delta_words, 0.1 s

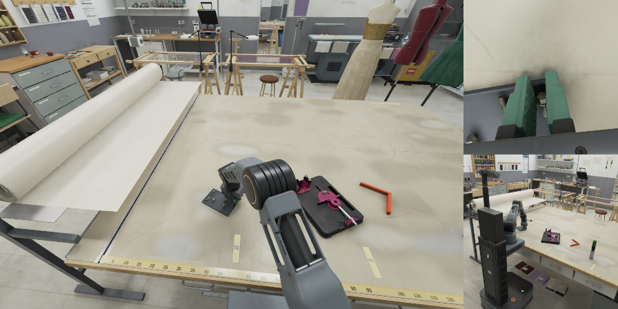R 16 721 534, 14 99 7, 86 -8 -50, 13. Base. Camera 1502, 0 64 77, 100 0 0

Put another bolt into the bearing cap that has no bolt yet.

R up 4 close 6 B500500500
